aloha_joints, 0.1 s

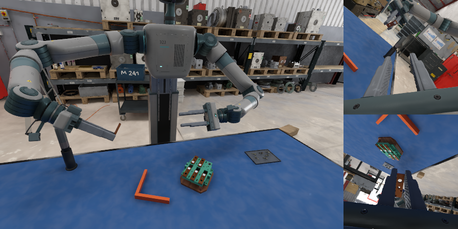R joints 72 69 -89 88 -37 65 68, 562 -336 227, -1 82 -57, -94 -20 -28, 16. L joints 37 40 -64 108 -42 33 -39, 484 -37 224, -2 -100 -2, -64 0 77, 39. Torso joints 770. Base. Camera 1069 -254 551, -86 24 -44, 25 97 4
[0.639, 0.704, -1.119, 1.879, -0.728, 0.582, -0.688, 0.31, 1.263, 1.203, -1.553, 1.540, -0.651, 1.139, 1.180, 0.13, 0.770, 0.000, 0.000, 0.000]

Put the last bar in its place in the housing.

[0.639, 0.704, -1.119, 1.878, -0.728, 0.582, -0.688, 0.31, 1.195, 1.186, -1.567, 1.663, -0.496, 0.988, 1.424, 0.07, 0.770, 0.000, 0.000, 0.000]
